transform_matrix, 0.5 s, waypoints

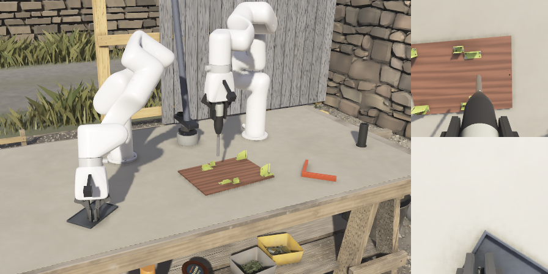R 520 -546 33, 33 -10 -94, -31 -95 0, 9. L 428 -60 279, 0 0 -100, 0 -100 0, 34. Camera 1772 -748 765, -84 40 -36, 43 91 1
right matrix: 0.893 -0.307 0.329 0.520 -0.289 -0.952 -0.103 -0.546 0.344 -0.003 -0.939 0.033; gripper: 0.009
left matrix: 1.000 -0.004 0.001 0.428 -0.004 -1.000 -0.003 -0.060 0.001 0.003 -1.000 0.279; gripper: 0.034

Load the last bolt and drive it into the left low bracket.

right matrix: 0.893 -0.306 0.331 0.517 -0.288 -0.952 -0.103 -0.549 0.347 -0.004 -0.938 0.033; gripper: 0.004
left matrix: 1.000 -0.004 0.001 0.428 -0.004 -1.000 -0.003 -0.060 0.001 0.003 -1.000 0.280; gripper: 0.020
